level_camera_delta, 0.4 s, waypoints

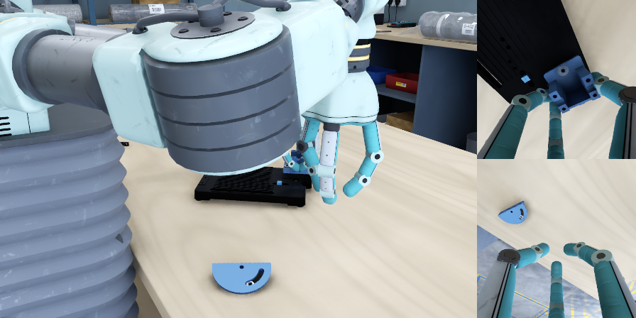R 119 239 553, 0 100 0, 61 0 -79, 26, tips 0 -21 147, 18 11 146, -18 11 146. L 135 379 1004, 3 100 2, 15 -2 99, 34, tips 0 60 146, 5 -6 145, -6 -6 145. Base. Camera 438, 0 34 94, 100 1 0

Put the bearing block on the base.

R500500500500500500499i500500499m501500500 L500506500500502500486t500476498i480513484m519513484 B500499500
